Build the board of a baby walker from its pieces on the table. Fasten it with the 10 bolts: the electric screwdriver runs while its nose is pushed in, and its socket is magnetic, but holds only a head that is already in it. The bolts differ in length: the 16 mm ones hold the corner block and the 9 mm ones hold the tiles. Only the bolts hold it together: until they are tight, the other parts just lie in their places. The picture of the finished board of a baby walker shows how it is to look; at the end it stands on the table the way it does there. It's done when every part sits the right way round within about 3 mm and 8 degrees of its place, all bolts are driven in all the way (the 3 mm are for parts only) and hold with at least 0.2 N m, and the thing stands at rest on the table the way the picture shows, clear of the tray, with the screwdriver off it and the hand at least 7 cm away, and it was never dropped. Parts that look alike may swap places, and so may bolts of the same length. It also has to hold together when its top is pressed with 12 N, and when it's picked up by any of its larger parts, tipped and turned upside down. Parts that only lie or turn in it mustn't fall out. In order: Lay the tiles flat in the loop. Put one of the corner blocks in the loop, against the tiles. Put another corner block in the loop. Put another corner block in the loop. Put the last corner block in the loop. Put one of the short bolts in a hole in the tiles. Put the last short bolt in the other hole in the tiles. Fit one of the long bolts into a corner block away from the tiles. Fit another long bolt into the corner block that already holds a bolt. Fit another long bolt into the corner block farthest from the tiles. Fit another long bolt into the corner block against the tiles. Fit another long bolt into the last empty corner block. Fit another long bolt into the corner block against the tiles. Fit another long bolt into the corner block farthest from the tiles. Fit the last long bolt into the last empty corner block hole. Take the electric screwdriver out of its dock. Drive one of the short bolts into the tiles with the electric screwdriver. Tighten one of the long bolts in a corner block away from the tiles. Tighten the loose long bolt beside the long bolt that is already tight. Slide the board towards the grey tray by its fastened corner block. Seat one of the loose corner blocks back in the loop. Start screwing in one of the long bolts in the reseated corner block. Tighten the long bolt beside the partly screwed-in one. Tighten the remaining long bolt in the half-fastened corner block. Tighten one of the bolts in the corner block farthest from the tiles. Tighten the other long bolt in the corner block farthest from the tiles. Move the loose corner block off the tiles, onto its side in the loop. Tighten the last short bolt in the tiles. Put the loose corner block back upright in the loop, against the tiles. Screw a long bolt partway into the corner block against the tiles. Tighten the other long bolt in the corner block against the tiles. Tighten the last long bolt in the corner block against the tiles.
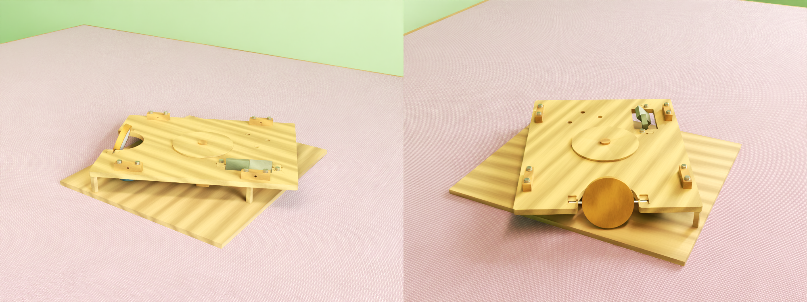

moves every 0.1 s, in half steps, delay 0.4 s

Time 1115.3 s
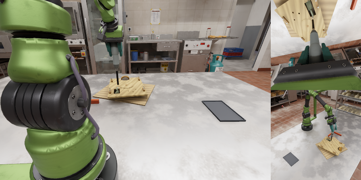C526 R471530407505588547400501508040e465452307

R500508497
R500508500
hold
R499502501
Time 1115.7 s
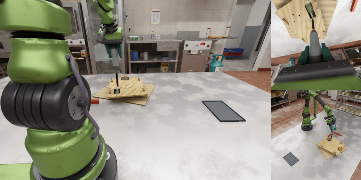C526 R471532405505588547400501508040e465452306

R499502501
R500502503
R500506503
R500508503
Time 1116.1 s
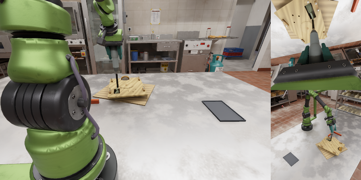C526 R471533405505588547400501508040e465452307

R499508501
R499510501
hold
hold
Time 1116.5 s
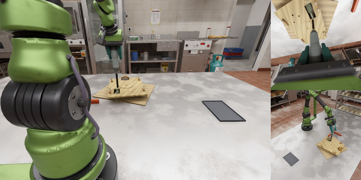C526 R471534406505589546400501508040e465452307

hold
R499508501
hold
hold
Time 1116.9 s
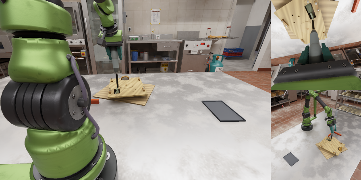C526 R470534406505589546400502508040e465453308

R499508501
hold
hold
hold
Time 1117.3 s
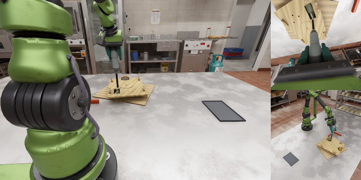C526 R470534406505589546400502508040e465453308

hold
hold
hold
hold
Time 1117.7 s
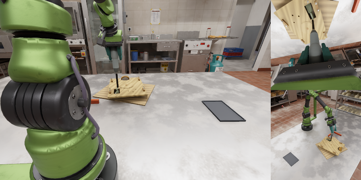C526 R470534406505589546400502508040e465453308

hold
R500508500
hold
hold
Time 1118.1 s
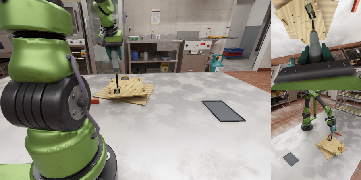C526 R470534406505589546400502508040e465453308

hold
hold
hold
R501510501
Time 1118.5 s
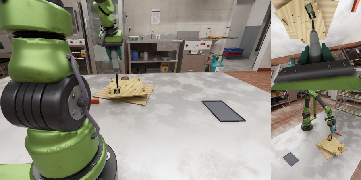C526 R470534406505589546400502508040e465453308

hold
R500510500
hold
hold
hold
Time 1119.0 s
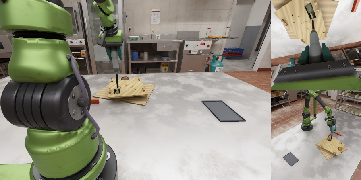C526 R471535406505589546400501508040e465453308

hold
hold
hold
R500508500
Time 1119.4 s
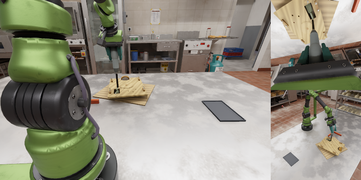C526 R471535406505589546400501508040e465453308

R500504500
R500500500
R500498500
R500496500
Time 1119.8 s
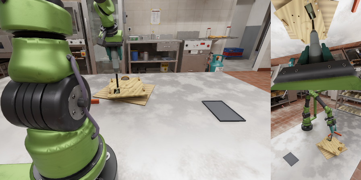C526 R471535406505589546400501508040e465453308

R500494500
hold
hold
R500500500
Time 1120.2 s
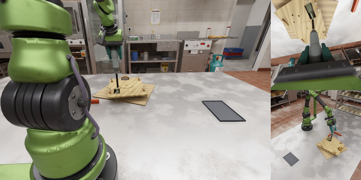C526 R471534406505588546400501508040e465452307

R499504499
R497506500
R499510501
hold
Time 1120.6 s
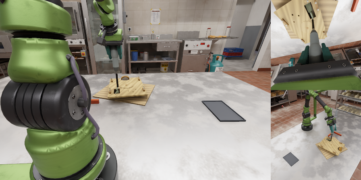C526 R471533406505588547400501508040e465452307

R500510500
hold
hold
R500508500
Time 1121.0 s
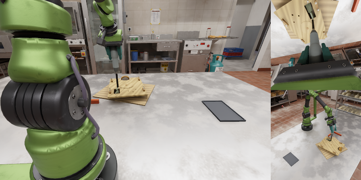C526 R470534406505588546400502508040e465452308

hold
R500510500
hold
hold
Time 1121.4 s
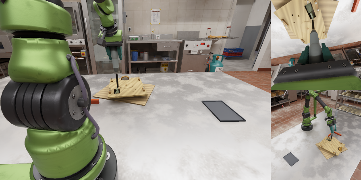C526 R470534406505588546400502508040e465453308

R501508501
hold
hold
hold
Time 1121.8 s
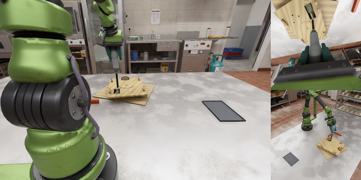C526 R470534406505589546400502508040e465453308

hold
hold
hold
R499506501
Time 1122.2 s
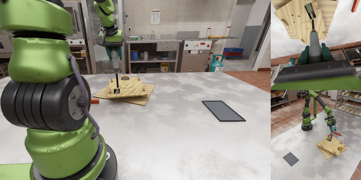C526 R471534406505589546400501508040e465453308

R499504501
R499500501
R499496501
R497496500
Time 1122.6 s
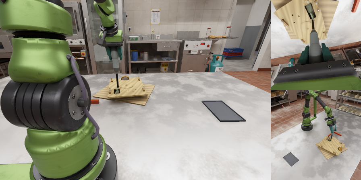C526 R471534406505589546400502508040e465453308

R497496500
hold
hold
hold
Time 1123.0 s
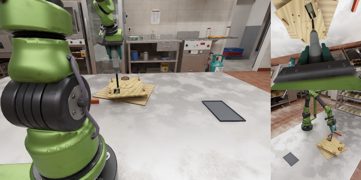C526 R471534406505589546400502508040e465453308

hold
R501498499
hold
R501502499
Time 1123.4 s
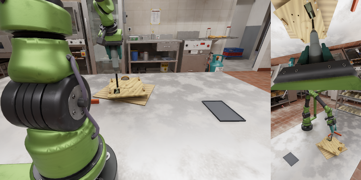C526 R470533406505588547400501508040e465452307

R500506500
R501508499
R499510499
R500508500
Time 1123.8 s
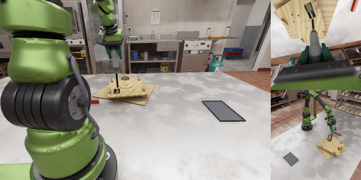C526 R470533406505588547400501508040e465452307

R500508500
R500508500
hold
R499508499
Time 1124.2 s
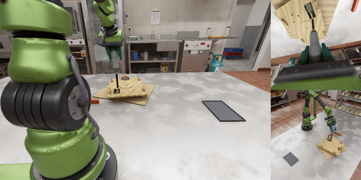C526 R470534406505588547400501508040e465452307

hold
hold
hold
hold
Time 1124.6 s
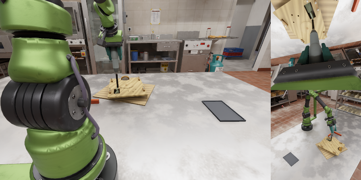C526 R470534406505588547400501508040e465453308

hold
hold
hold
hold
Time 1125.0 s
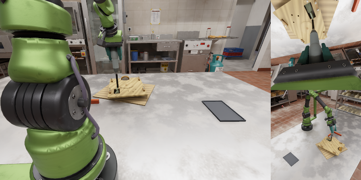C526 R470535406505588547400501508040e465453308

hold
hold
R500508500
hold
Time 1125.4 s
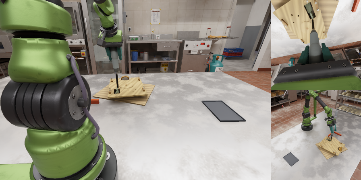C526 R470535406505588547400501508040e465453308

hold
hold
R500508497
hold
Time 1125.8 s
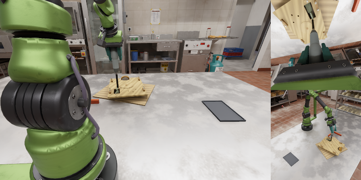C526 R470535406505588547400501508040e465453308

hold
hold
hold
hold
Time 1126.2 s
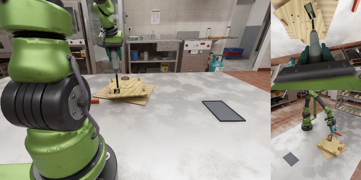C526 R470535406505588547400501508040e465453308

R500508497
hold
hold
R500508497
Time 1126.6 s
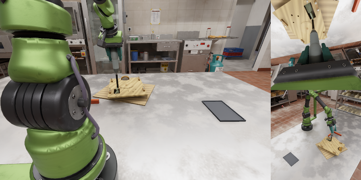C526 R470535406505588547400501508040e465453308

hold
hold
R500508497
hold
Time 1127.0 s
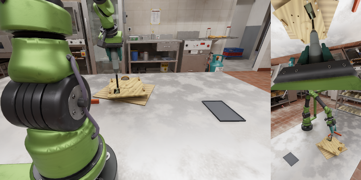C526 R470535406505588548400501508040e465452308

hold
hold
R501508499
hold
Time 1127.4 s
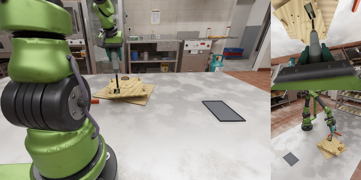C526 R470535406505588548400501507040e465452307

R499508499
hold
hold
hold
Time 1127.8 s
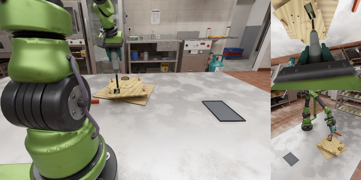C526 R470535406505588548400501508040e465452308

hold
hold
hold
hold
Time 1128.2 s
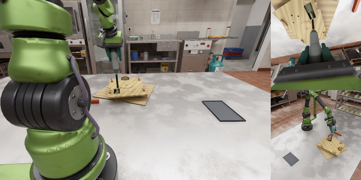C526 R470535406505588547400502508040e465453308

hold
hold
hold
hold
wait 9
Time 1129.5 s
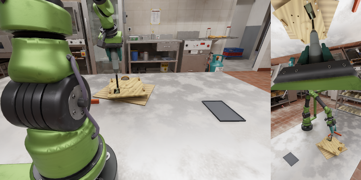C526 R470535406505588548400502508040e465453308

hold
hold
hold
hold
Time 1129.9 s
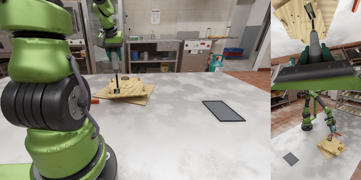C526 R470535406505588547400502508040e465453308

hold
hold
hold
hold
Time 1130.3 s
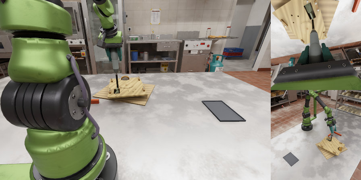C526 R470535406505588547400502508040e465453308

hold
hold
hold
hold
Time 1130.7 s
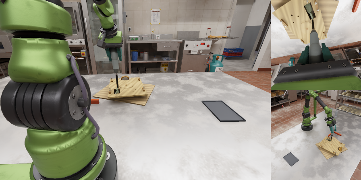C526 R470535406505588547400502508040e465453308

hold
hold
hold
hold
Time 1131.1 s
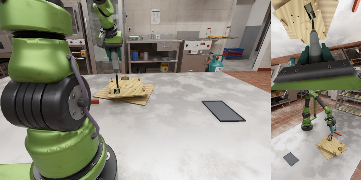C526 R470535406505588547400502508040e465453308

hold
hold
hold
hold
